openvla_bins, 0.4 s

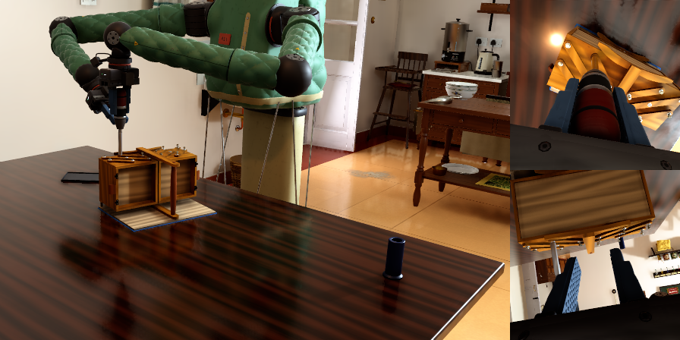R -436 -163 1953, 58 72 -39, 68 -16 71, 33. L -397 -177 1783, -5 96 27, 60 -18 78, 35. Camera 631, 5 -96 -27

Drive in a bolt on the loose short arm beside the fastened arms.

128 128 128 128 128 128 77 128 129 128 128 128 128 59
